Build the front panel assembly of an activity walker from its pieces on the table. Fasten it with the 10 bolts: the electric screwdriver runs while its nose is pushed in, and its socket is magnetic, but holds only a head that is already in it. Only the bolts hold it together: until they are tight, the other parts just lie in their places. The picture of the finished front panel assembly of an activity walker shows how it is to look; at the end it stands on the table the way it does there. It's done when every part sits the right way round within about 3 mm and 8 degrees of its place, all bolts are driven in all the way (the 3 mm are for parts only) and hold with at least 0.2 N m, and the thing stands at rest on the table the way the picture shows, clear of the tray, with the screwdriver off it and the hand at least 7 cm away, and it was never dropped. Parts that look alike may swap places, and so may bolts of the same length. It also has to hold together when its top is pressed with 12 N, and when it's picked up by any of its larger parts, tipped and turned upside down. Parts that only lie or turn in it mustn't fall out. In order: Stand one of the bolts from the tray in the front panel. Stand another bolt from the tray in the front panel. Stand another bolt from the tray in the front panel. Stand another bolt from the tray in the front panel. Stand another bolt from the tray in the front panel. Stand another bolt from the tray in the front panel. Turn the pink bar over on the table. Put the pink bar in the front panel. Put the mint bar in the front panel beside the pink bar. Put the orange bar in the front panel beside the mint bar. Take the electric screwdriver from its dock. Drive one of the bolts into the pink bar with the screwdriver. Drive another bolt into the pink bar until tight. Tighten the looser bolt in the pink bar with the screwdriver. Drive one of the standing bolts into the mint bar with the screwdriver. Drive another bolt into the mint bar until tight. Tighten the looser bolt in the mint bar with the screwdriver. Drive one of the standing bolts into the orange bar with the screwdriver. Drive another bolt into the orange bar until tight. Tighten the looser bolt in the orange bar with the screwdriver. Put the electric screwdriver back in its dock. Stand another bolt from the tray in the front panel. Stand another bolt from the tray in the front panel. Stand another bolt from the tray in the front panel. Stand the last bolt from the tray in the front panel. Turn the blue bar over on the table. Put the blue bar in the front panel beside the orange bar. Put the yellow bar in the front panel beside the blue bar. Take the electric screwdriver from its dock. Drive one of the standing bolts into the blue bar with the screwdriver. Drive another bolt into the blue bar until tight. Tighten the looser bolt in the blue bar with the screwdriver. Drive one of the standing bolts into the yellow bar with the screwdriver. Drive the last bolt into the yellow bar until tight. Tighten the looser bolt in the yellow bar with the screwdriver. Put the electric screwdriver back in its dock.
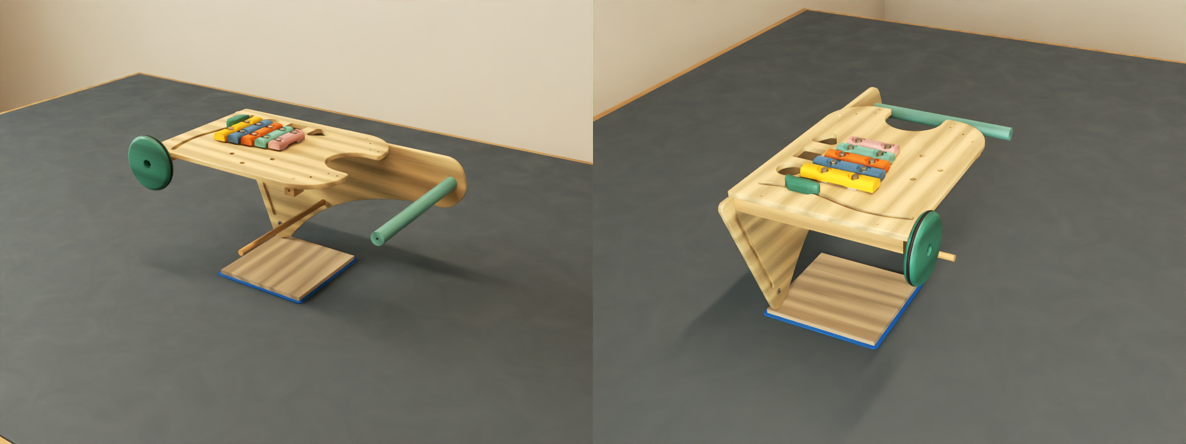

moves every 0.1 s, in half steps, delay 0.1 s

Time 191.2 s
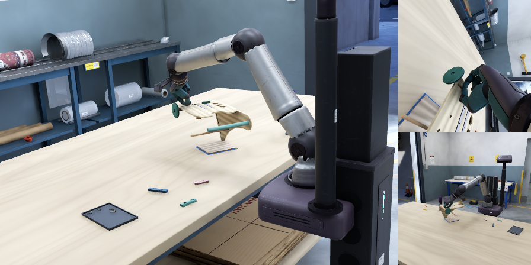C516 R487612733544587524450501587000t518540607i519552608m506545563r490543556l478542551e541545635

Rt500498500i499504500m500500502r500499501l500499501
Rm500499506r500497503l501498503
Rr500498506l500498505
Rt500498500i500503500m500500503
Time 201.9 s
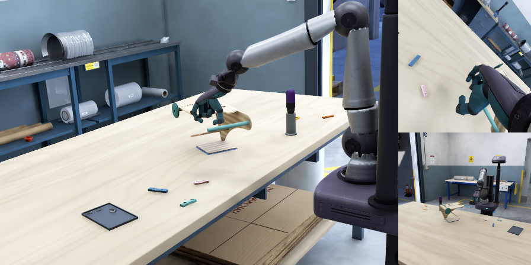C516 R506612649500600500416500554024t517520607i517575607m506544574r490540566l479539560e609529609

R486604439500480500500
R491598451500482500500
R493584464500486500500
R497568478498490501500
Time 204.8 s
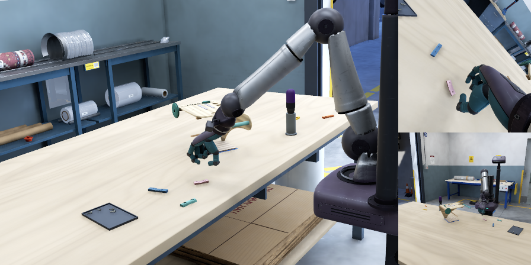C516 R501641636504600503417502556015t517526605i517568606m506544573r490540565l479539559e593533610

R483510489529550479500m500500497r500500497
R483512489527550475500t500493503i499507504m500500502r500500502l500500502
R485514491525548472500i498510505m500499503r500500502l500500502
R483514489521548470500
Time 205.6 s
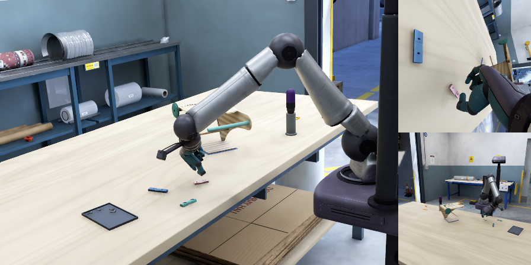C516 R496646633546587517465500594015t517526607i517568608m506543574r490540566l479539559e559551600

R490528492515512457500
R495528496511504466500
R501520497507502478500
hold
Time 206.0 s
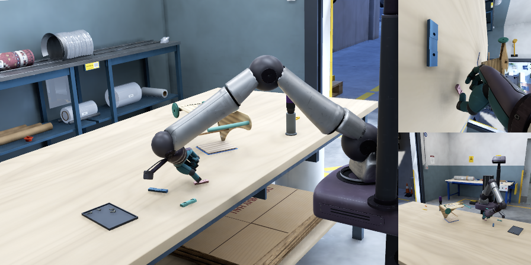C516 R495650632565573520470500595015t517526607i517568608m506543574r490540566l479539560e548563598

R503504501501500494500
hold
hold
hold
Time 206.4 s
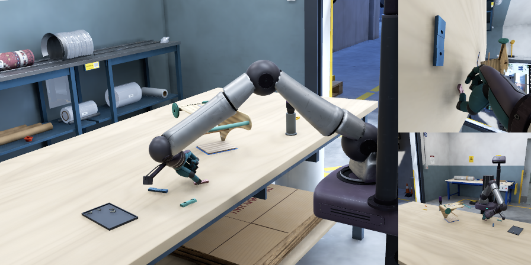C516 R496651632567572520470500595015t517526607i517568608m506543574r490540566l479539560e547564598

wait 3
R502500499
R502504499
R502508499
R503512501501500502500
R503510501
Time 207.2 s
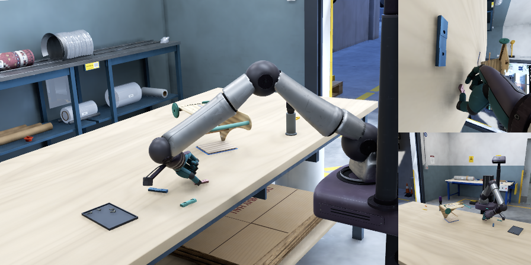C516 R495652632567572520470500595015t517526607i517568608m506543574r490540566l479539560e547565598

R504508499
R502506499
R502506499
R502504499
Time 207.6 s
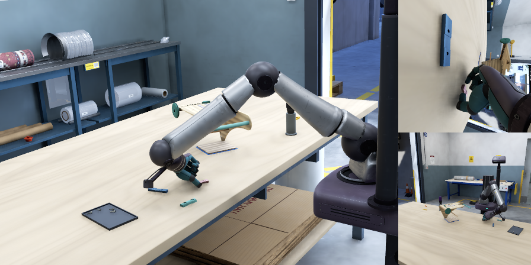C516 R496654632566572521470500595015t517526607i517568608m506543574r490540566l479539560e546565597

R503504501
R503506501t500499500
R503508501
R503498501
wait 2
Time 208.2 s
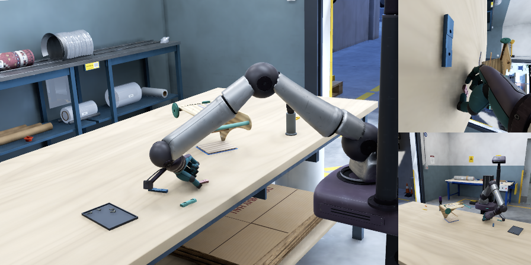C516 R495654632566572521470500595015t516526606i517568607m506543574r490540566l479539560e546566597

hold
Rt501499500
hold
Rt501504500i500495500
hold
Ri501495500
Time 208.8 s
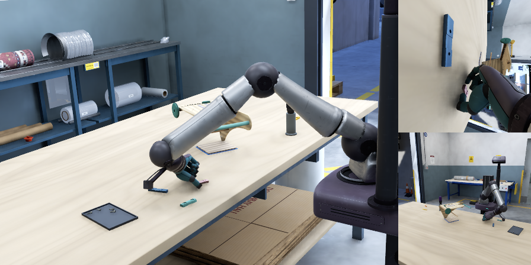C516 R496654632566572521470500595012t517527606i517565608m506543574r490540566l479539560e546566597

Rt500503500i500496500
Ri500495500
R502500499t500502500
Rt500503500i500495500
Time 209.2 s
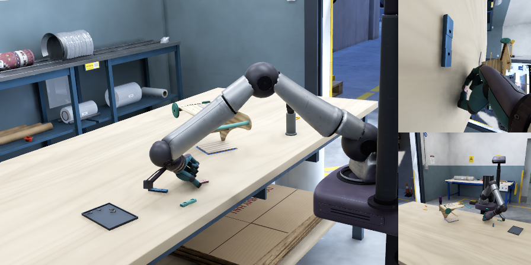C516 R495654632566572521470500595007t517530606i518561608m506543574r490540566l479539560e546566597

Rt500503500i500495500
Rt500504500
Rt500501499i500498499
R504502499t501503498i501496497m500500498r500500498l500500498
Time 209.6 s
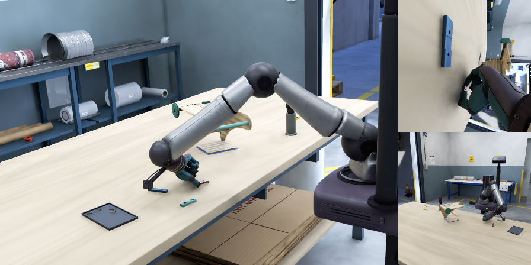C516 R495654632566572521470500595004t517533607i518559609m506543574r490540566l479539560e546566597

Rt501506496i501493495m500500497r500500497
Rm500500497l501500497
Rt501507497i502492496m500500497r500500497
Rm500500497r500500497l501501497
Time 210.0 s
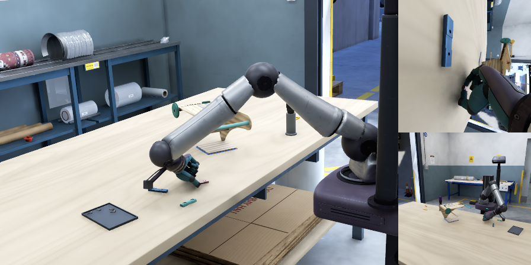C516 R495654631566572521470500595003t518533606i518559608m507543571r490540563l479539557e546566597

Rm500500497
R503498501m500500497r500500497l500500498
R501492502m500500497l500500498
R503484501496500505500m500500497r500501497l500500498
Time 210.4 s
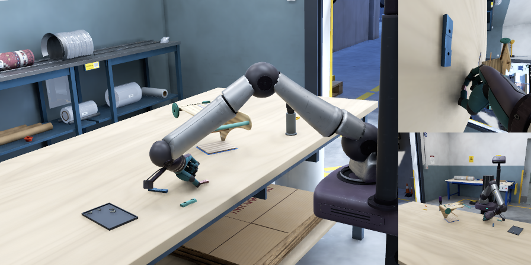C516 R496654632566572521470500595003t518534606i519559608m507544568r490540560l479540554e546566597

R504476499494500513500m500500497l500501498
R506474494490496528500m500500497r500501498l500501498
R508476490486488540500m500501498r500501498
R508478487481484548500l500501499
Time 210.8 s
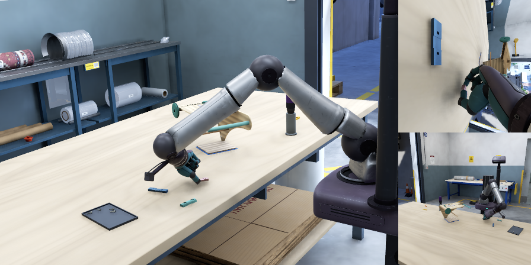C516 R495651631558579519469500595003t518534606i519559608m507544564r490541557l479541552e550561598

R508478487480480549500m500501499r499501499
R507480486478480550500r499502499
R506482487476478551500
R508484487475478550500
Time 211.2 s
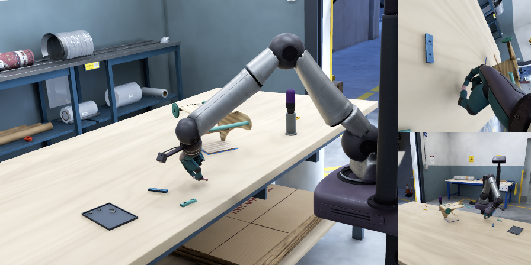C516 R495648628527595512457501590003t518534606i519559608m507545563r490543556l478542551e568544600

R508486487473478549500
R509488489471480548500
R509488489469480547500
R508488487468480545500
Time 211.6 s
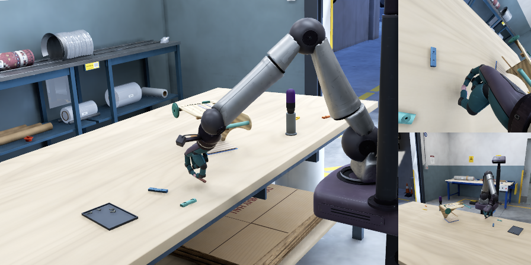C516 R495646626498600498445501584003t518534606i519558608m507545563r490543556l478542551e581537602

R507488488468478545500
R507490488470482539500
R505494489475486528500
R504500492482490519500
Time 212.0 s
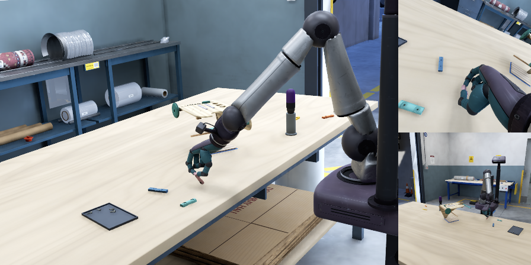C516 R495645623476595479436501577003t518534606i519558608m507545563r490543556l478542551e588534602

R504500495487492516500e489506440
R506502494487492513500e480510419
R504494492485490517500
R504494492478488524500
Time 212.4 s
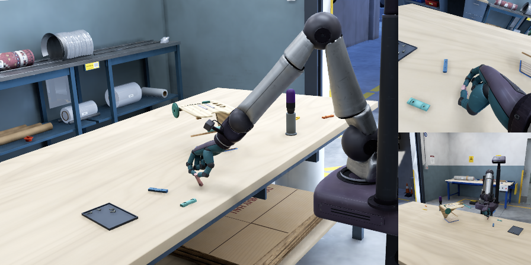C516 R495645622470591471433501574003t518534606i519558608m507545563r490543556l478542551e587534595

R503494493470484531500
R504496492464482536500
R503498491460480538500e436530516
R505500489458480538500
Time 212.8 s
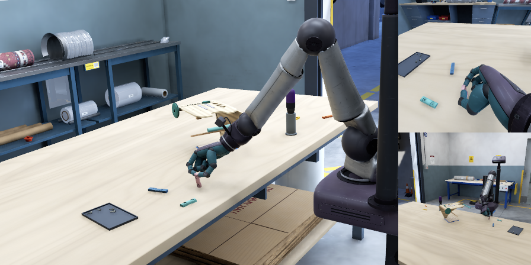C516 R495644619457575450425501566003t518534606i519558608m507545563r490543556l478542551e579539589

R504504488457478536500
R504504488455478534500
R504506488454480533500
R504504488458486528500e428554547
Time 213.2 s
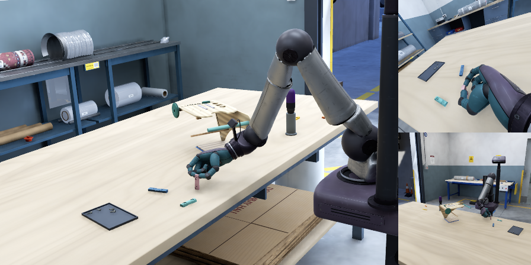C516 R494644616452550428417500556003t518534606i519558608m507545563r490543556l478542551e565547597

R503504491467494522500
R504502495480498513500
R503502498
R505502504
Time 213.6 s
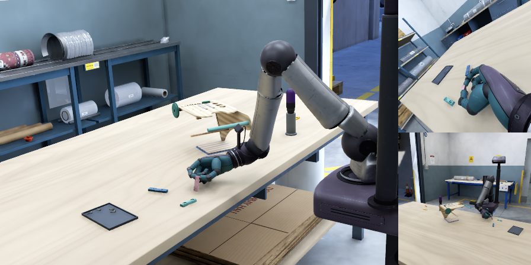C516 R495644614450535421416500554003t518534606i519558608m507545563r490543556l478542551e558552602

R506504506
R507504507
R507504510
R507502510
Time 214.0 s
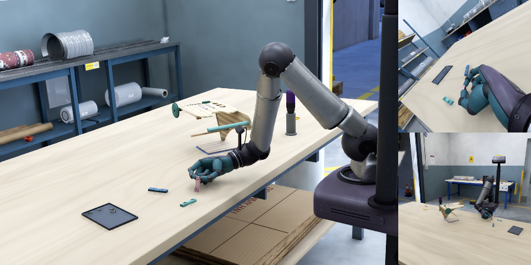C516 R495645615450534421416500554003t518534606i519558608m507545563r490543556l478542551e557553603

R507502510t500505498i500494497
R508502509t500502499i500498499
R508502509t500499500i500501500
R509500511t500496501i500503500
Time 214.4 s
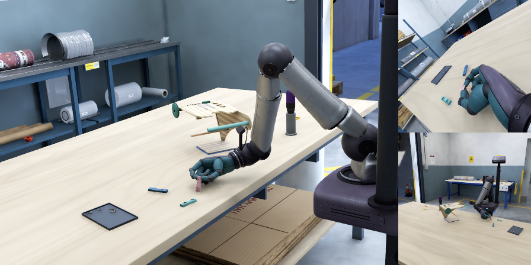C516 R496646617450534421416500554003t518534606i519559608m507545563r490543556l478542551e556554604

R509498511t500494501i500505500
R510496512t499492500i499509500m500499505r500498504l500498504
R510494512t499495499m500499506r500499504l500499503
R509492511m500500506r500498507l501498506
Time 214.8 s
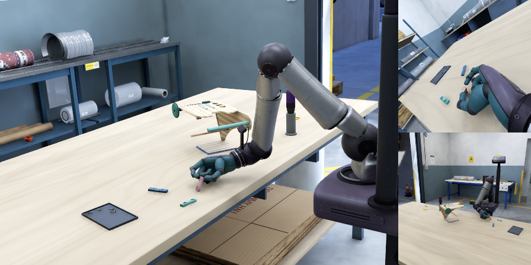C516 R497646619450534421416500554013t518526607i518565608m507544565r490542558l478540553e556554605

R507494507i499502500m500500506l501499504
R505496504m500500506r500500504l500500503
Rr500500502l500500502
R501498502r500500502l500500502
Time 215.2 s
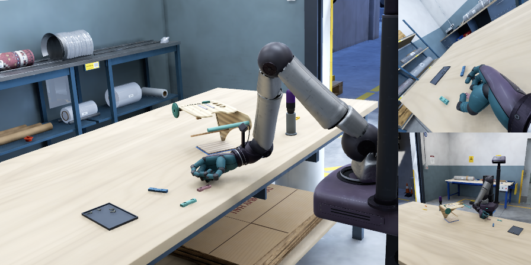C516 R498645620450534421416500554016t517525606i517569608m507544573r490541564l478540558e557553606

hold
Rr500500502
R503498501
hold
R503496501502500499500
R503490501508500494500
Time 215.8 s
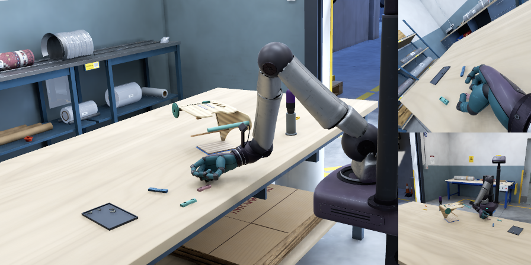C516 R498645620450534421416500554016t517525606i517569608m507544574r490541566l478539559e557553606

R503484501518496488500
R502482499529488483500
R500484500537480480500e540466462
R499486503540470481500
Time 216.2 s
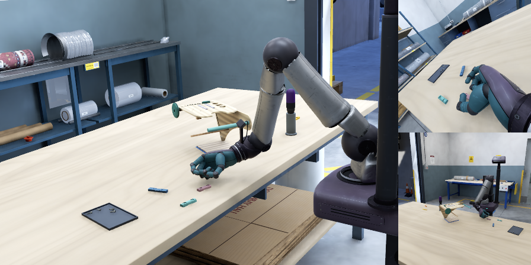C516 R498643620454544423414501552016t517525606i517569608m507544574r490541566l478539559e561549602

R499486503539462484500
R497486502539458486500
R494488502537456487500t499492501i499510500
R493490500538456489500t498488505i498513504
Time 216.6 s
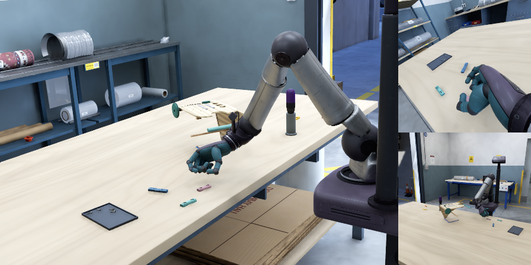C516 R499642620475565429406500533016t517525606i517569608m507544574r490541566l478539559e566546598

R491494501539454494500t498488505
R492498498538454496500e491508479
R493500500539456498500
R494502499539456501500i500500501
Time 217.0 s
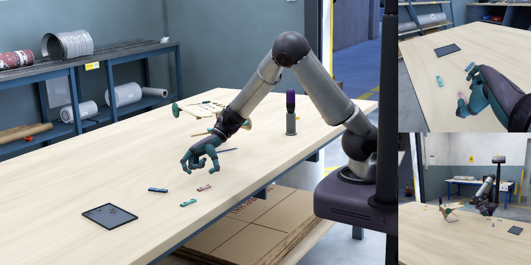C516 R498642621496581442400500507035t515513611i515581612m507544574r490541566l478539559e565546595

R496504498539456505500
R496504498539456508500
R498504497538456511500
R499504498537456512500
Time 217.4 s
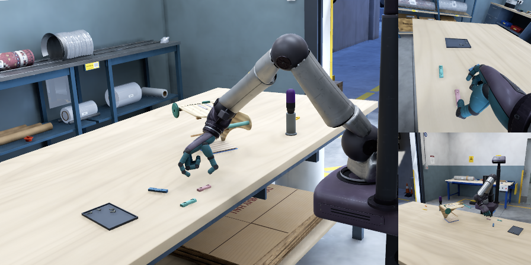C516 R497643621508593463402500480036t515512611i515581612m507544574r490541566l478539559e565547592

R499504498536456515500
R502506499537456516500
R501506497533454517500
R502508496524452515500
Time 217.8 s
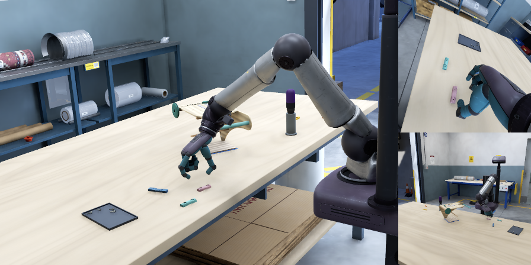C516 R496644622506599490412500452036t515512611i515581612m507544574r490541566l478539559e566546589

R501510497515448512500
R501510497507444507500
R502510499503446505500
R502508499501454502500
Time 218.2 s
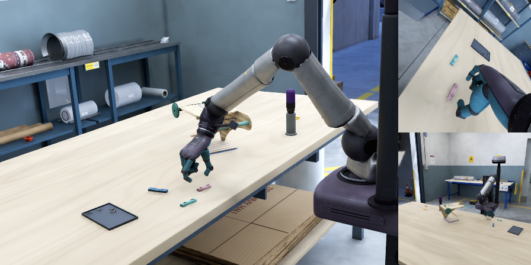C516 R496646622501600500428501430036t515512611i515581612m507544574r490541566l478539559e564547591

R503504501500468500500
R503502501500482500500
hold
hold
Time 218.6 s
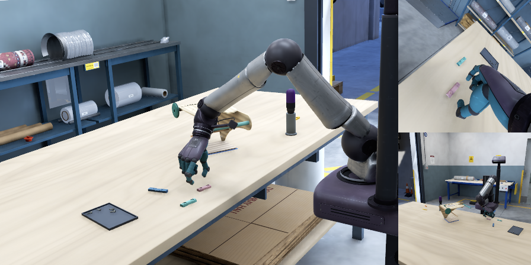C516 R496647622500600501446501416036t515512611i515581612m507544574r490541566l478539559e560550593

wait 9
R502498499500502500500
R504502499500508500500
R508504497500516500500
R511508498500520500500
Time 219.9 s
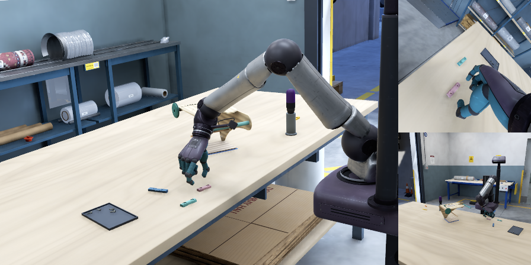C516 R496648621501600501444501417036t515512611i515581612m507544574r490541566l478539559e561550593

R512508497500522500500e509494485
R512508497500522500500
R512508497500522500500
R512508497500522500500
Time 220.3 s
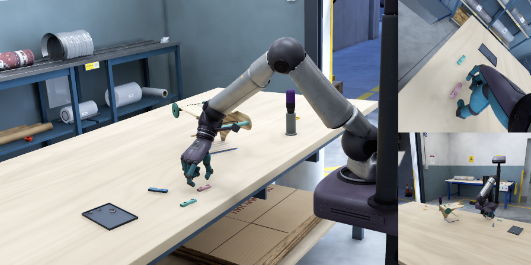C516 R497649621501600500435501424036t515512611i515581612m507544574r490541566l478539559e562549591

R512508497500522500500
R512508497498522501500
R509508496501516502500
R506508498501510502500
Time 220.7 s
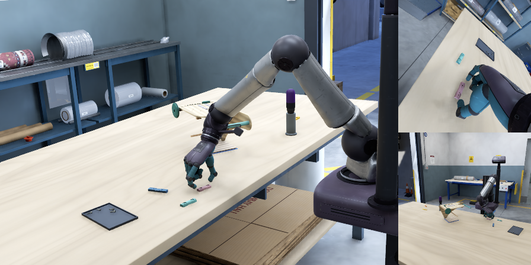C516 R499651620501600500426501433036t515512611i515581612m507544574r490541566l478539559e565547589

R503506498
R502506499
R502506499
R503506501
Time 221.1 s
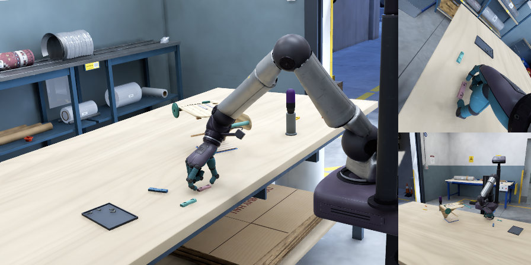C516 R499652620500600501423501437036t515512611i515581612m507544574r490541566l478539559e565547589

R503506501
R503504501
R503504501
R503504501
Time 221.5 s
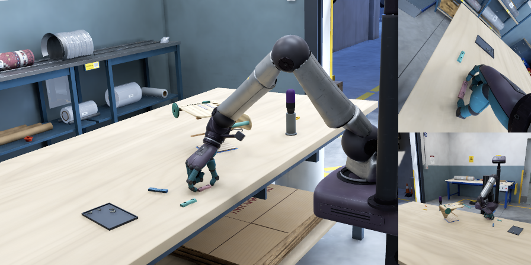C516 R499654620500600501423501437036t515512611i515581612m507544574r490541566l478539559e564548589

R503504501
hold
R503498501
hold
Rt500501500
hold
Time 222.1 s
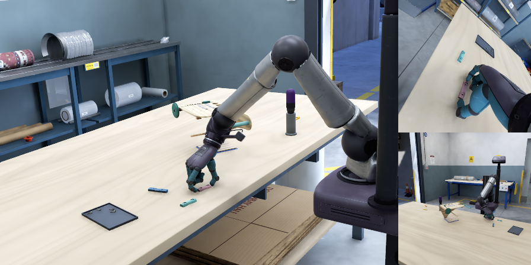C516 R500654620500600500423501437035t515513611i515581612m507544574r490541566l478539559e564548589

hold
Ri499500500
Rt501501499i500499499
R502502499t500503500i500497500m500500499r500500499
R502504499t500504500i501495500m500500497r500500497l501500497
R502506499t500505499i501495499
R503508501t500502499i500497499m500500497r500500497
Rt500503499i500497499m500500497r500500497l500500498
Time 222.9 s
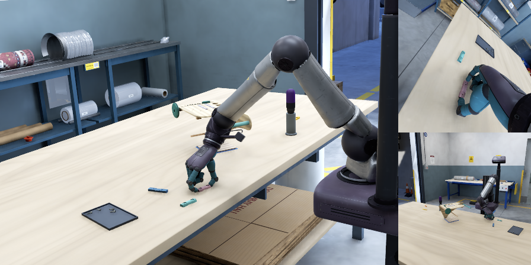C516 R499654620500600500423500436030t515516611i515578612m507544572r490541564l479539557e564548589

Rm500500497l500500498
Rm500500497r500500497l500501498
Rm500500497r500500497l501501498
R504498502i500497499m500500497l500501498
R504492502m500500497r500501497l500501498
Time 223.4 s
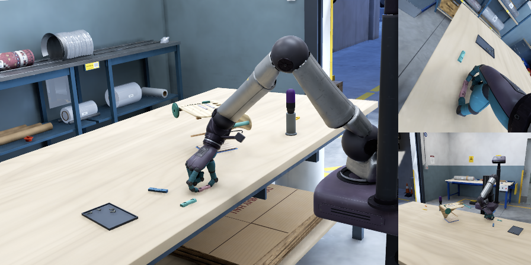C516 R499654620500600500423500436029t515517610i516577610m507544567r490541559l479540554e564548589

R504480502m500500497l500501498
R503468501t501502499i500498500m500501498r500501498
R503472501m500501498r500501498l500501499
hold
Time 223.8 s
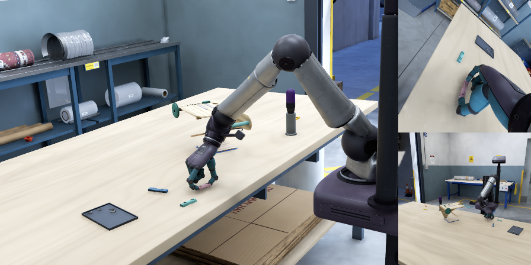C516 R500652620500600501423501437028t515517610i516577610m507544564r490541557l479541552e566547589

Rr500501499
Ri500498499
hold
hold
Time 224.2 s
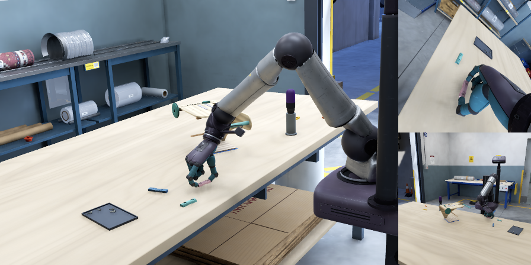C516 R500650620500600501423501437029t516517609i516577610m507545562r490542556l478542551e567546589

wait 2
R504494502
R504474517500502500500
R507450536500506500500
R509430564498510501500
